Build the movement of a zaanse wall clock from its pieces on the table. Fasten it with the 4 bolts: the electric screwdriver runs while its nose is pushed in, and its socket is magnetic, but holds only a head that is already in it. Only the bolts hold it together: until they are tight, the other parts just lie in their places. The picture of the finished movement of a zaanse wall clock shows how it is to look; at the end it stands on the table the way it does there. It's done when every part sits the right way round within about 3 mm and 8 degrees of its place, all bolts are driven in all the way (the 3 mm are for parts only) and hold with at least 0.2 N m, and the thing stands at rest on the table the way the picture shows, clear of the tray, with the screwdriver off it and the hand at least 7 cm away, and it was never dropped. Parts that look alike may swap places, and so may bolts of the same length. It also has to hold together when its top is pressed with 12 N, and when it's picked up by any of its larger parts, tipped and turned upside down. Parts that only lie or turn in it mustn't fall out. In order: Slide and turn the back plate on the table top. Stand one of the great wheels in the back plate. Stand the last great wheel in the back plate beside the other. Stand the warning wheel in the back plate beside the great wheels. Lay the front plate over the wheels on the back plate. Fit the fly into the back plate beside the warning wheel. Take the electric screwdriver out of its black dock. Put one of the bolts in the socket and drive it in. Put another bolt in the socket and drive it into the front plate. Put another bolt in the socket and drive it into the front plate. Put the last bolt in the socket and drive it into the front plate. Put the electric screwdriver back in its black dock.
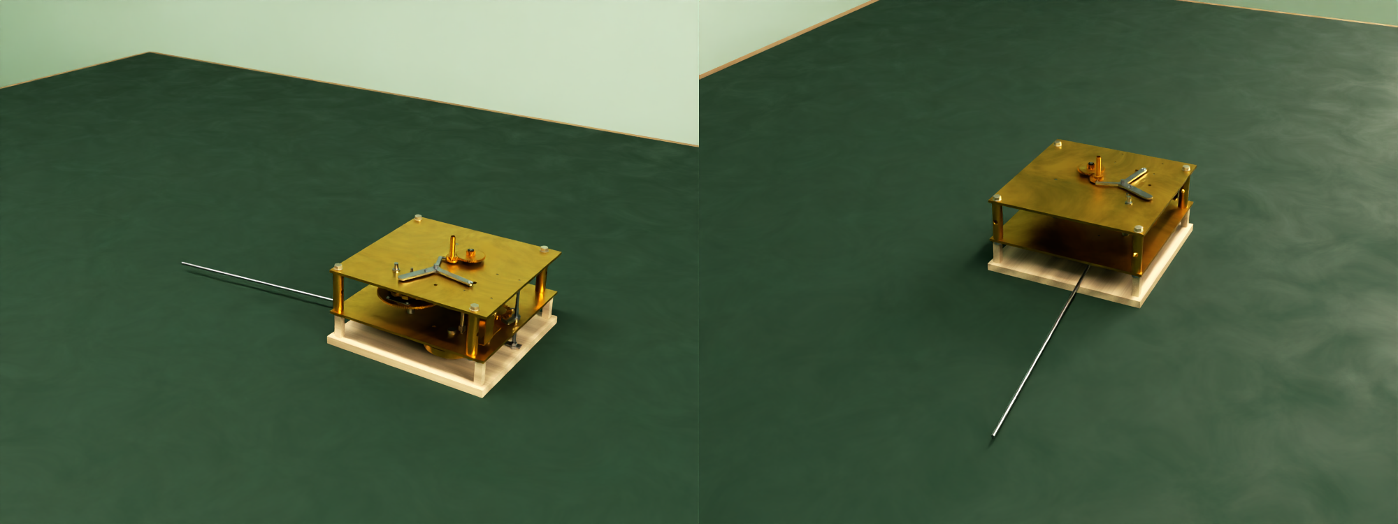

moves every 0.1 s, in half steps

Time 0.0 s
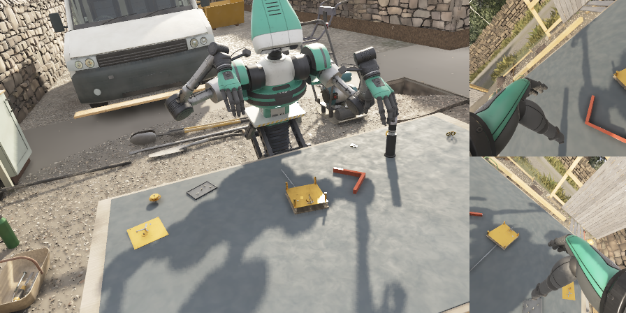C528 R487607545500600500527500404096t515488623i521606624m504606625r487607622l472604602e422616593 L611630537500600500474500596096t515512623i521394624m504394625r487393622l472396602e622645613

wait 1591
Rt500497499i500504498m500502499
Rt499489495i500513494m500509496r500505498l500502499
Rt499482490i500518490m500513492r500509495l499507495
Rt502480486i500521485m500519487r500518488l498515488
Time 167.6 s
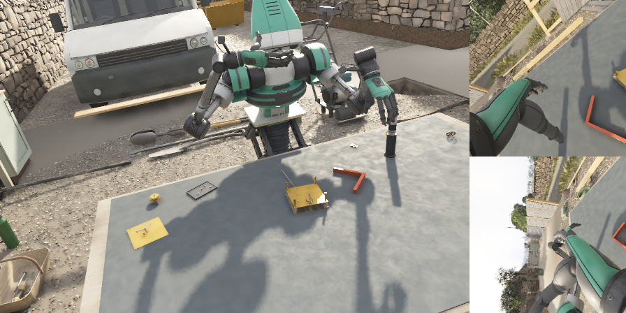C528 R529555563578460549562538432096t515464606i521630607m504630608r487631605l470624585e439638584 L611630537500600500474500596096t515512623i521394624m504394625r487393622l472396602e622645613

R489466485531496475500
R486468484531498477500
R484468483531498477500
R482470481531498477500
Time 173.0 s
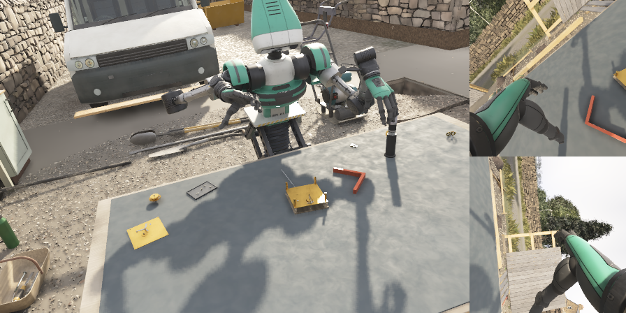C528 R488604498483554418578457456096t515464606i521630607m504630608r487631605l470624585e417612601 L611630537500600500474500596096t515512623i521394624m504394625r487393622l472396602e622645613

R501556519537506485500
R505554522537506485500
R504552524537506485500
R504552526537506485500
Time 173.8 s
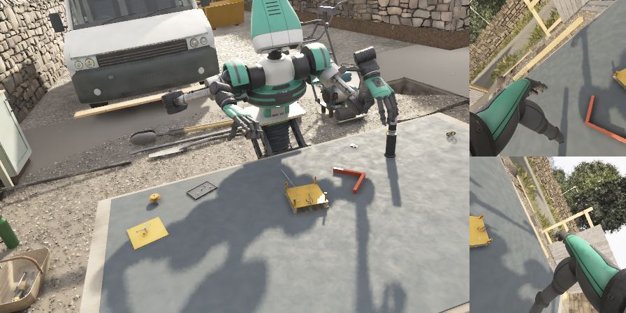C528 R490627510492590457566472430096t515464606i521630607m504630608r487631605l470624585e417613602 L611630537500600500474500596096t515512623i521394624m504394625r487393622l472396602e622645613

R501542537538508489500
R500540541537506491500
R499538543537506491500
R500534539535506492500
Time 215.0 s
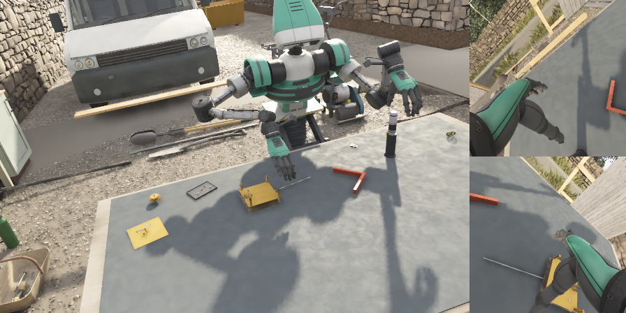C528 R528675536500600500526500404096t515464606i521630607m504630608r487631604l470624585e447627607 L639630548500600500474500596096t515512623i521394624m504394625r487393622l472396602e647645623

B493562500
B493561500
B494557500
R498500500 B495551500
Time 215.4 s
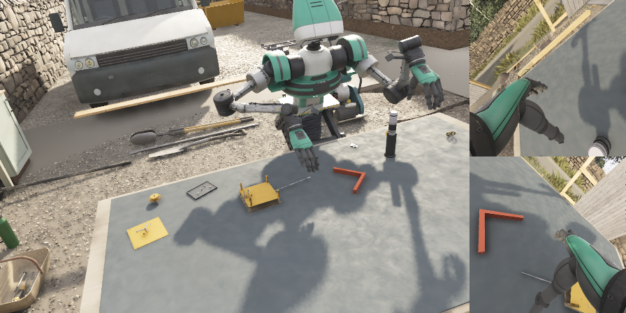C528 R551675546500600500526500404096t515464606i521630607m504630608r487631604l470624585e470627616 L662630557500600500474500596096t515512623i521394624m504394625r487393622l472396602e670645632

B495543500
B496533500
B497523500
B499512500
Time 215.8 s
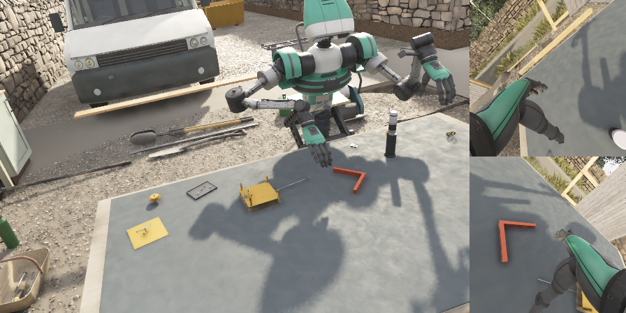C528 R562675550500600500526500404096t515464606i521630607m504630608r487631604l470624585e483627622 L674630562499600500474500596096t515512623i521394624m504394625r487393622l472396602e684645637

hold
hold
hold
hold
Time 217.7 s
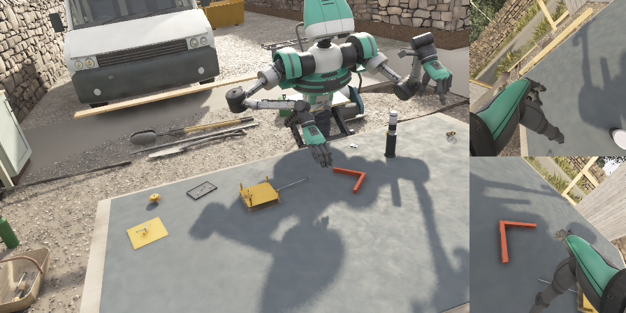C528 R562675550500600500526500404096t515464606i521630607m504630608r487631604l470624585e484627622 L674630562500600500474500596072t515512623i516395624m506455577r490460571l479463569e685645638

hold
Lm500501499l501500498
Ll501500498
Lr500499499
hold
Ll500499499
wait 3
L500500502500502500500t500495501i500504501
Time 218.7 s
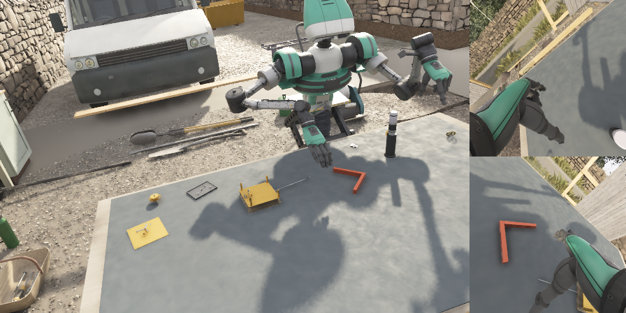C528 R562675550500600500526500404096t515464606i521630607m504630608r487631604l470624585e484627622 L674630562500600500474500596072t515512623i515394624m506457574r490459566l479461560e685645638

L499504504501504502500t500490502i500510502
L500510508503510505500t500489501i500511501
L498516514505516505500t500487500i500513500
L497522520506522508500t500490500i500511500
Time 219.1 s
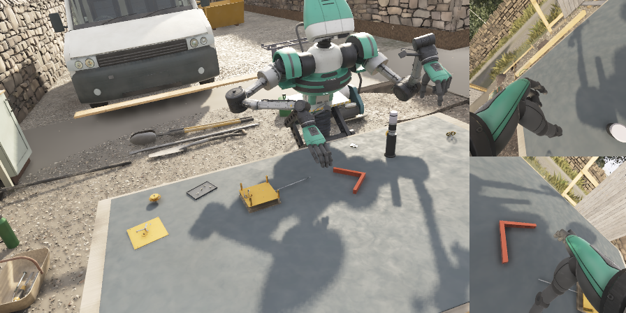C528 R562675550500600500526500404096t515464606i521630607m504630608r487631604l470624585e484627622 L673632563497600502480497598052t515499625i515408625m506457574r490459566l479461560e685647639

L496528526508526510500t500489500i500512500e520516526
L495532528507528512500t500488500i500512500e531512533
L495530528507528512500t500489500i500505500e535506534
L495528528507528512500t500497500i500504500e533504531
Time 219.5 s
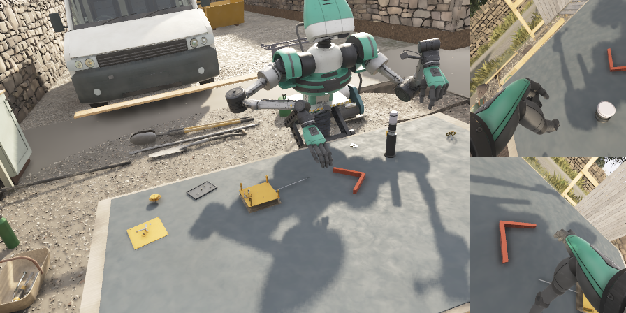C528 R562675550500600500526500404096t515464606i521630607m504630608r487631604l470624585e484627622 L672638569491599508499492600031t515485625i515422625m506457574r490459566l479461560e690650645

L496526526508528510500t500498500e533502531
L497528526508528510500i500504500e531500531
L497526526507526512500t501485497i501516497m500500498r500500498l500500498e529498530
L497530528509528513500t502472493i503528492m500500497r500500497l500500497e527498532
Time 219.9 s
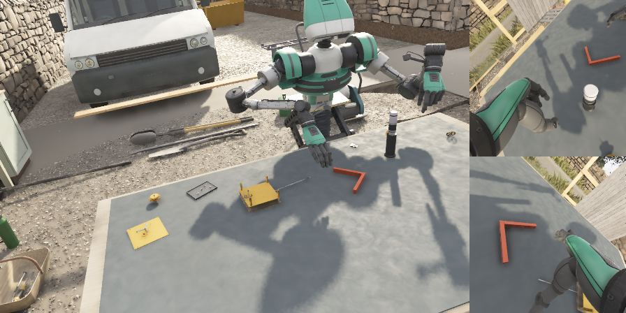C528 R562675550500600500526500404096t515464606i521630607m504630608r487631604l470624585e484627622 L671643574486598515520487597023t515480624i516429625m506457574r490459565l479461559e696650651

L495534528509530513500t499502500i499496500m500500501r500500501l500500501e525498531
L495536528509532513500t499512502i498485503m500500502l500500502e526496529
L495536530509532515500e524496529
L494536532509534515500e519498523
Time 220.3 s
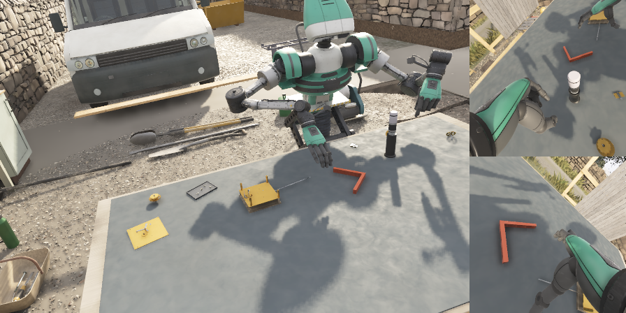C528 R562675550500600500526500404096t515464606i521630607m504630608r487631604l470624585e484627622 L670651581482595525542484590024t515480624i515426625m506457574r490460566l479461560e702649657

L494536533509536515500e517496523
L494540533511536513500e514496518
L492538531511536513500
L492538531511536515500e508496508
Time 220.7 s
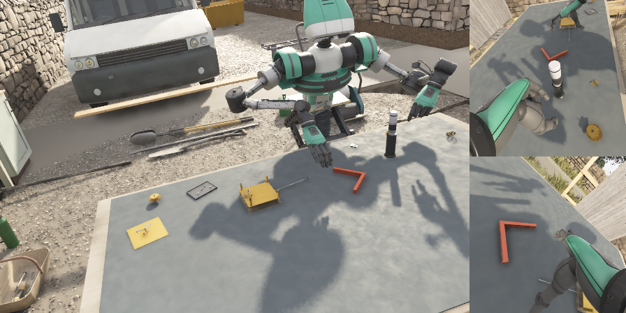C528 R562675550500600500526500404096t515464606i521630607m504630608r487631604l470624585e484627622 L668658588481591536564484575026t515482624i515425625m506457574r490459566l479461560e704648661

L492538531511536515500
L496538532511534513500e507496506
L494540533511536513500e505494503
L494538532509536515500e506492500
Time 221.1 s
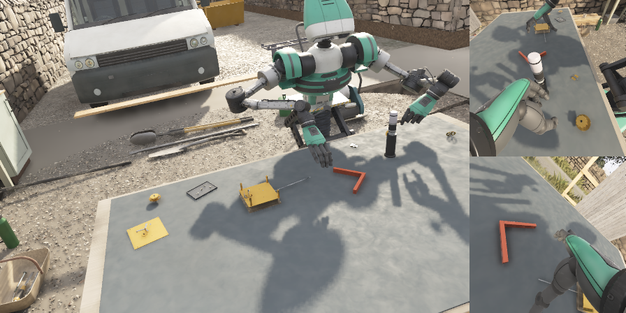C528 R562675550500600500526500404096t515464606i521630607m504630608r487631604l470624585e484627622 L667666595483586547582486555026t515482624i515425625m506457574r490459566l479461560e705648662

L490538531509536515500e503490497
L490538531511536513500e504486493
L492538533511536513500e504482491
L493540535511534513500e504488491
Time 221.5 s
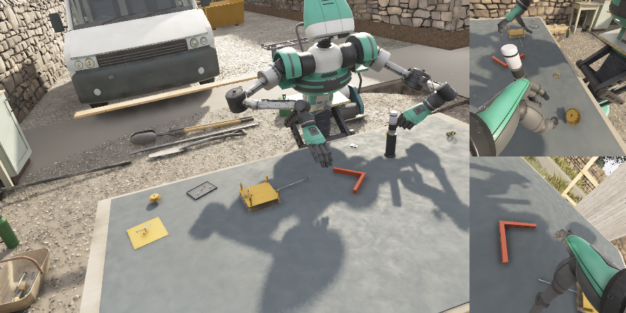C528 R562675550500600500526500404096t515464606i521630607m504630608r487631604l470624585e484627622 L665674602488581557595492531026t515482624i515425625m506457574r490459566l479461560e706645660

L493538535509534515500e500492492
L493538535507530512500e498496491
L493538535506526510500e500496498
L496538534506518508500
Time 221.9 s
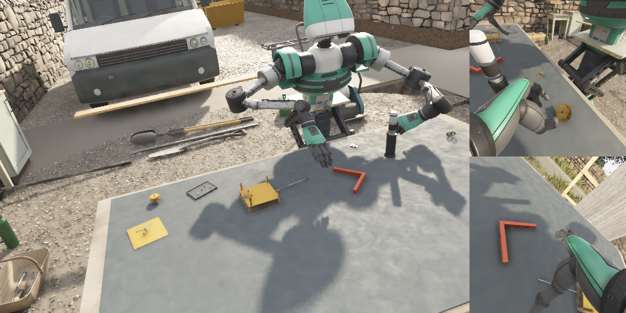C528 R562675550500600500526500404096t515464606i521630607m504630608r487631604l470624585e484627622 L664682609494577563600500510026t515482624i515425625m506457574r490459566l479461560e706644659

L497534528503512505500e502504507
L497526522501506502500
L498516516
L499510510
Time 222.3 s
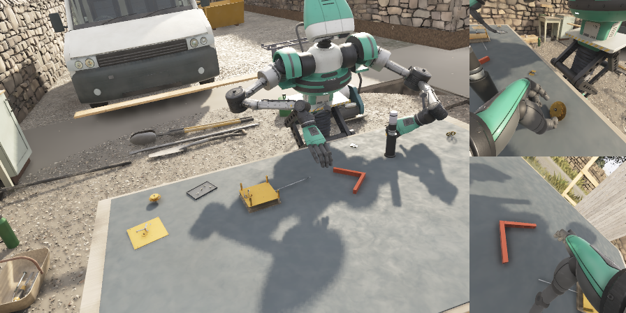C528 R562675550500600500526500404096t515464606i521630607m504630608r487631604l470624585e484627622 L663688614496576565600502504026t515482624i515425625m506457574r490459566l479461560e707645661

hold
hold
hold
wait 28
L500500502
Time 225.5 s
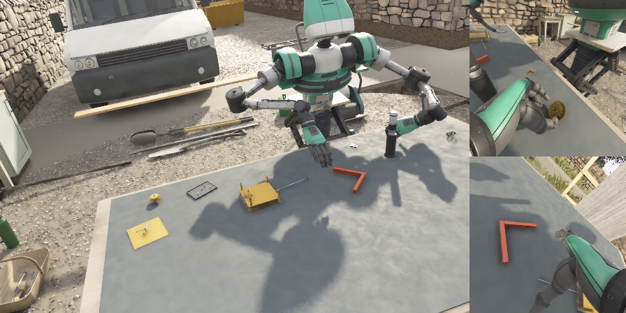C528 R562675550500600500526500404096t515464606i521630607m504630608r487631604l470624585e484627622 L664688614496576565600502504026t515482624i515425625m506457574r490459566l479461560e707645661

L499504506500502500500
L499508510498504500500
L500512515498504500500
L500514515
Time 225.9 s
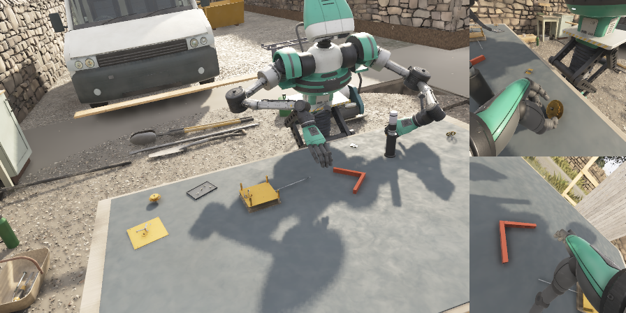C528 R562675550500600500526500404096t515464606i521630607m504630608r487631604l470624585e484627622 L664690616497576564600502502026t515482624i515425625m506457574r490459566l479461560e707645663

L500514515500502500500
L501512511
L500508506
L499504504
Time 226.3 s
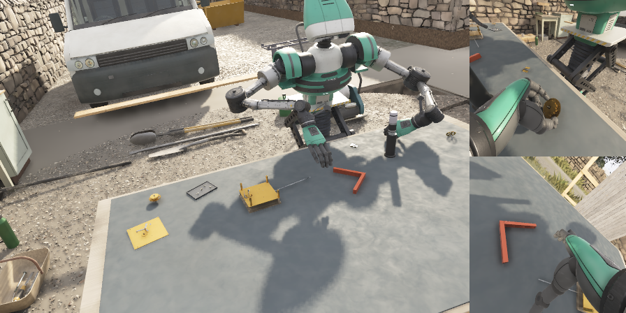C528 R562675550500600500526500404096t515464606i521630607m504630608r487631604l470624585e484627622 L664692618498576564600502501026t515482624i515425625m506457574r490459566l479461560e708646664

hold
L500500502
Lt500499500i500501500
Lt501493499i501507499m500500499r500500499l500500499
L500500500t501492499i501508499m500500497r500500497l500500498
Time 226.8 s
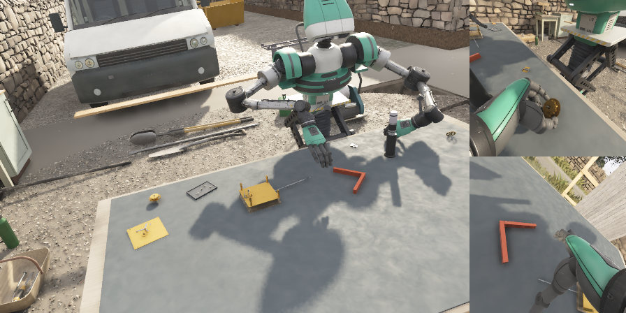C528 R562675550500600500526500404096t515464606i521630607m504630608r487631604l470624585e484627622 L664693618498576564600502501024t515481624i515426625m506457574r490459566l478461560e708646664

Ll501500497
Lt500494499i500506499m500500497r500500497
Lt500493499i501507499m500500497r500500497l501499498
Lt500492499i501509499m500500497l500499498
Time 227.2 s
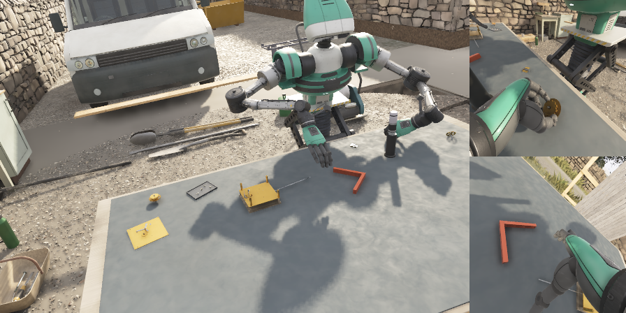C528 R562675550500600500526500404096t515464606i521630607m504630608r487631604l470624585e484627622 L663692618498576564600502501020t516477624i516428625m506457570r490459562l479460556e708646664

Lt500491499i501510498m500500497r500499498l500500498
Lt500489498i501512497m500500497r500499498l500500498
Lt500488498i501514497r499499498l500499498
Lt500486497i501515496m500499498r499499498
Lt501485497i502516496m500499498r500499498l500499498
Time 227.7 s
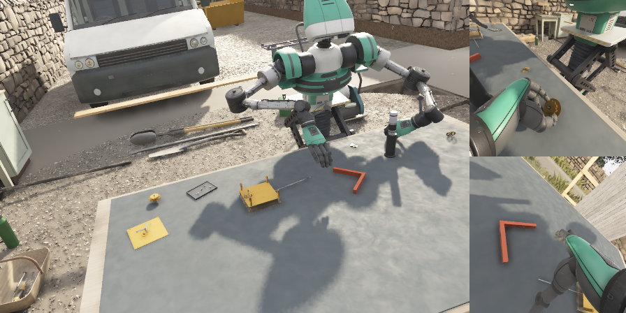C528 R562675550500600500526500404096t515464606i521630607m504630608r487631604l470624585e484627622 L663692618498576564600502501019t516476624i515429625m506456566r490458559l478459553e708646664

Lt501484497i502518496m500499498r500499498
Lm500499498r500499498
Lt500484496l500500499
Lm500500499
hold
Lr500500499
Lt500485496
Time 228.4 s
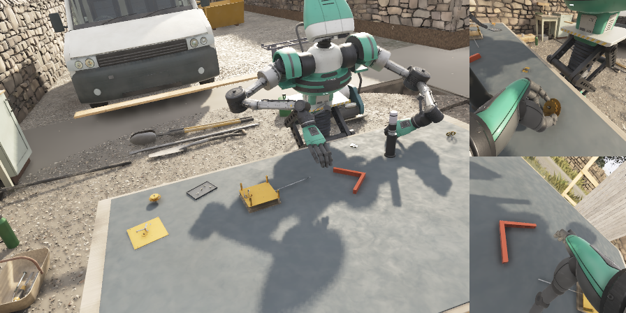C528 R562675550500600500526500404096t515464606i521630607m504630608r487631604l470624585e484627622 L663692618498576564600502501019t516476624i515429626m506455563r490457556l478459551e708646664

hold
Ll500499500
L500498498
L499492496
L500484494
L500472494
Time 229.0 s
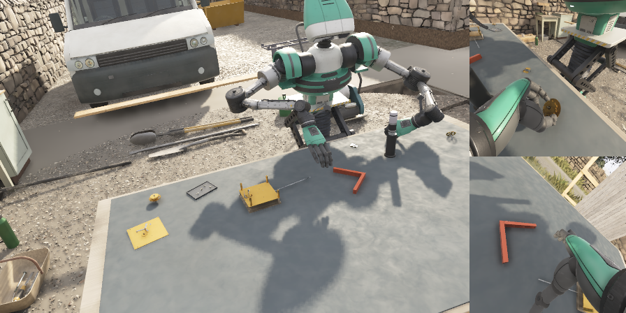C528 R562675550500600500526500404096t515464606i521630607m504630608r487631604l470624585e484627622 L663691618498576564600502501019t515476624i515429626m506455563r490457556l478458551e707646664

L499462496
L499462498
L500470498
L500480498
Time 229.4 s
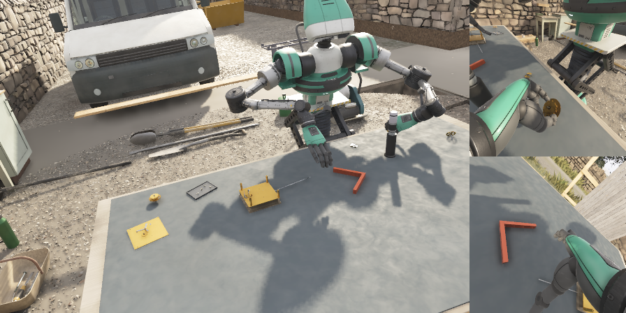C528 R562675550500600500526500404096t515464606i521630607m504630608r487631604l470624585e484627622 L663684617498577564600502501019t515476624i515429626m506455563r490457556l478458551e708644663

hold
hold
hold
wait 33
Lt500485497
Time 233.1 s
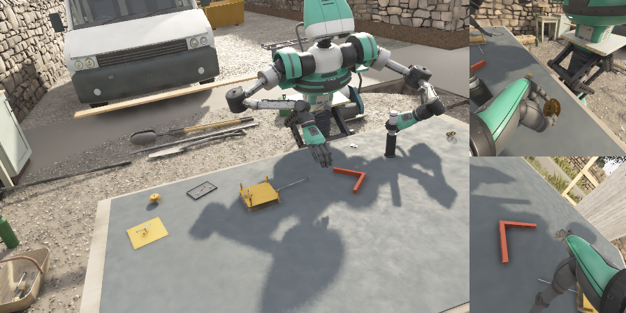C528 R562675550500600500526500404096t515464606i521630607m504630608r487631604l470624585e484627622 L663683617498576564600502501019t515476624i515429626m506455563r490457556l478458551e708644663

hold
hold
Lt501484496i503518495
hold
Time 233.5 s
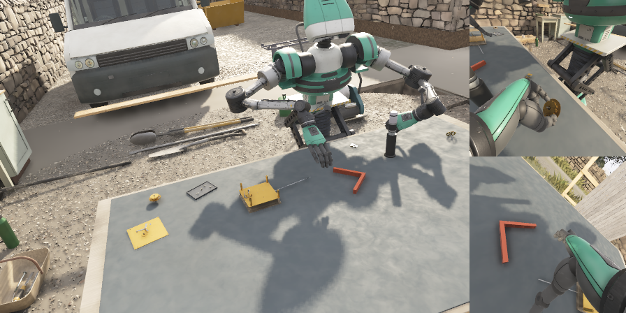C528 R562675550500600500526500404096t515464606i521630607m504630608r487631604l470624585e484627622 L663683617498576564600502501019t514476624i515429626m506455563r490457556l478458551e708644663

hold
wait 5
L500498500t502484496
L500490500
L500480500
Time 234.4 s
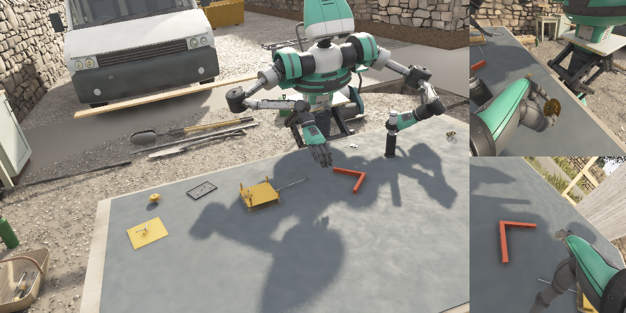C528 R562675550500600500526500404096t515464606i521630607m504630608r487631604l470624585e484627622 L663683617498576564600502501019t515476624i516429626m506455563r490457556l478458551e709644663

L500464500
L500448500e513476499
L501428502e519458497
L501414502
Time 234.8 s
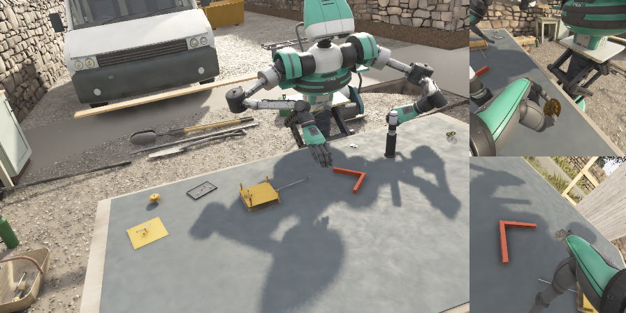C528 R562675550500600500526500404096t515464606i521630607m504630608r487631604l470624585e484627622 L664673617498577564600502501019t515476624i516429626m506455563r490457556l478458551e711639663

L500406502i501518495
L500408502
L500418500e508470492
L500436500500500500500
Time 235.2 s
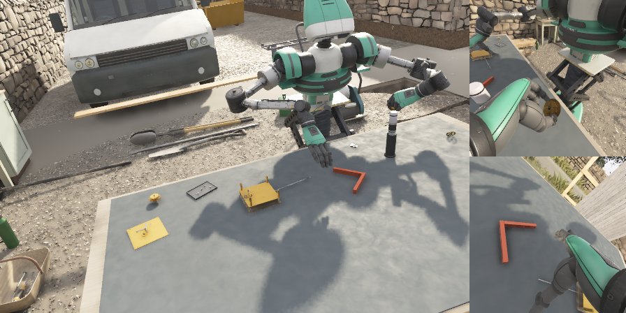C528 R562675550500600500526500404096t515464606i521630607m504630608r487631604l470624585e484627622 L664655617498577564600502501019t515476624i514429625m506455563r490457556l478458551e713632662

L500456500e507472496
L500474500
L500488500
L500496500
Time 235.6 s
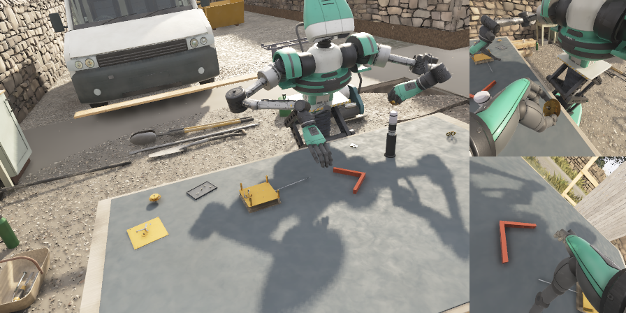C528 R562675550500600500526500404096t515464606i521630607m504630608r487631604l470624585e484627622 L664648617498577564600502501019t515476624i514429625m506455563r490457556l478458551e714629661

hold
hold
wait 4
Li503518495 B500498500
B500492500
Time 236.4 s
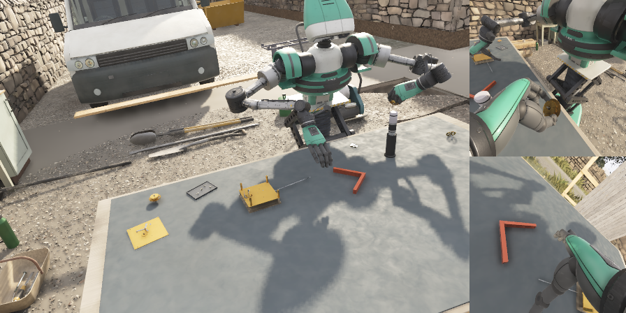C528 R562675550500600500526500404096t515464606i521630607m504630608r487631604l470624585e484627622 L663648617498577564600502501019t515476624i515429626m506455563r490457556l478458551e714629661

B500485500
B500478500
B500471500
B500465500
